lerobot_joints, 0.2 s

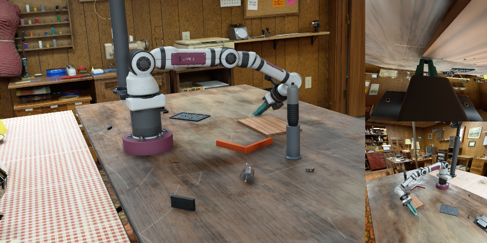R joints 1 87 33 20 100 27, 512 179 16, -19 77 -61, -97 -25 0, 11. Camera -315 -1402 450, 29 92 -25, 95 -32 -7
{"j1.pos": 0.8, "j2.pos": 87.0, "j3.pos": 32.7, "j4.pos": 19.9, "j5.pos": 99.8, "j6.pos": 26.8, "grip.pos": 13}

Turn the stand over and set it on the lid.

{"j1.pos": 0.8, "j2.pos": 86.3, "j3.pos": 33.4, "j4.pos": 19.9, "j5.pos": 99.7, "j6.pos": 26.8, "grip.pos": 11}
